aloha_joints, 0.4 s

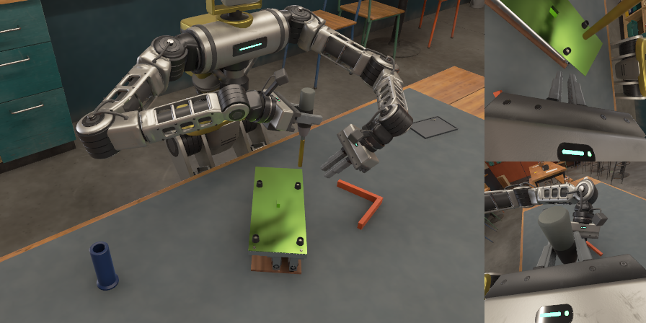R joints 66 61 -61 126 -74 35 -22, 400 -44 283, 24 91 -34, 97 -26 0, 33. L joints 71 22 -74 74 -68 88 -54, 431 7 118, -44 -49 -75, -89 32 32, 12. Torso joints 357. Base. Camera 998 -710 785, -64 50 -59, 61 79 1
[1.242, 0.379, -1.294, 1.290, -1.190, 1.531, -0.937, 0.11, 1.144, 1.058, -1.066, 2.205, -1.292, 0.616, -0.391, 0.30, 0.357, 0.000, 0.000, 0.000]

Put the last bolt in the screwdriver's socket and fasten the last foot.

[1.271, 0.641, -1.372, 1.469, -1.175, 1.554, -0.602, 0.10, 1.148, 1.059, -1.065, 2.206, -1.292, 0.618, -0.386, 0.21, 0.356, 0.000, 0.000, 0.000]
